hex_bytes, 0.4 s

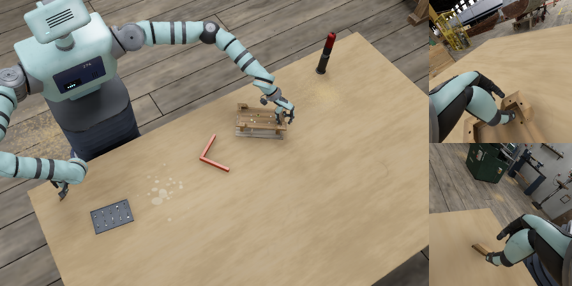R -588 1437 666, -9 99 -15, -86 0 51, 19, tips 13 18 105, 13 61 106, 6 37 62. L 290 1404 954, 0 91 -41, -100 3 6, 18, tips 13 -16 104, 13 -58 105, 5 -36 61. Base. Camera 1492, 0 86 52, 100 0 0

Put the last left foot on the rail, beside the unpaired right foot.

800800800800800800C4E80080080080080080080080080084E7F574B800800800D138037D380880080080080480280E800800800
